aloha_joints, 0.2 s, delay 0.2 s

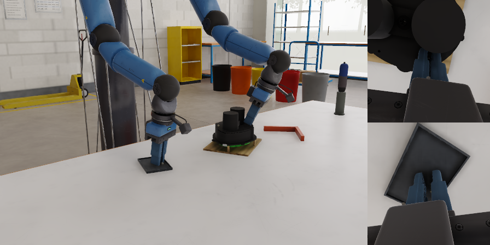R joints -5 14 58 -3 -82 165, 461 -189 17, -17 -5 -98, -36 93 1, 13. L joints -1 30 43 11 -95 -155, 508 171 86, -36 -18 -91, -44 90 0, 6. Torso joints 804. Base. Camera 1276 -755 389, -75 61 -25, 64 77 -1
[-0.010, 0.532, 0.754, 0.184, -1.664, -2.699, 0.06, -0.093, 0.252, 1.018, -0.047, -1.435, 2.871, 0.13, 0.804, 0.000, 0.000, 0.000]

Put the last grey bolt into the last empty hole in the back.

[-0.010, 0.534, 0.747, 0.184, -1.661, -2.699, 0.00, -0.093, 0.251, 1.012, -0.047, -1.429, 2.872, 0.00, 0.804, 0.000, 0.000, 0.000]
